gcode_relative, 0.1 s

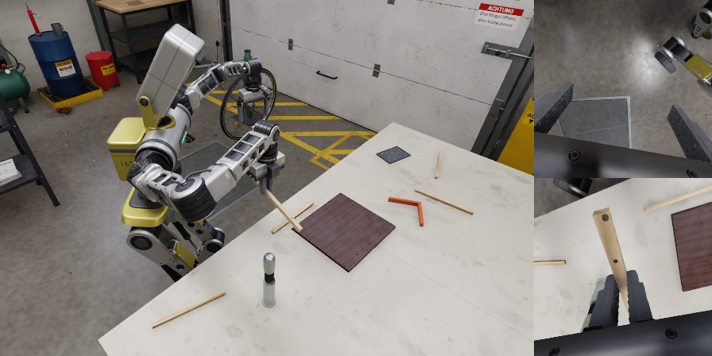R 400 -191 310, 0 0 -100, 76 65 0, 11. L 340 287 309, 0 1 -100, -86 -51 0, 110. Base. Camera 414 -993 1011, -1 77 -63, 100 1 0

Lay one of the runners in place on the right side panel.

T1 G91 G1 X0.5 Y0.9 Z-0.5 A0.4 B-0.1 C-0.2 S0.0
T2 G91 G1 X1.1 Y-1.6 Z-1.0 A-0.6 B-0.1 C1.0 S70.0
